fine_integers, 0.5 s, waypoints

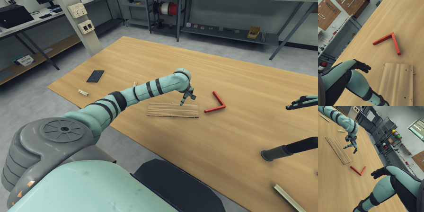R 422 -209 305, 0 0 -100, 82 58 0, 81, tips 13 -10 103, 18 89 104, 3 90 105. L 533 133 84, -14 3 -99, -98 17 14, 81, tips 13 10 103, 18 -89 104, 4 -89 105. Base. Head 30 48. Camera 131 39 587, 47 34 -82, 50 -86 -7
42175,-20908,30508,-14452,-27855,17,8060,1269,-1040,10329,1781,8916,10421,344,8965,10522,53314,13344,8445,19626,-23298,-1686,8060,1316,1034,10325,1807,-8922,10420,356,-8927,10501,0,0,0,5288,8378

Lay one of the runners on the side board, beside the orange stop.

42187,-21212,30435,-14443,-27840,-20,8060,1259,-1023,10334,1784,8896,10429,338,8945,10527,53355,13108,8457,19630,-23321,-1754,8060,1307,1045,10321,1828,-8928,10394,363,-8949,10497,-446,2959,4,5270,8380
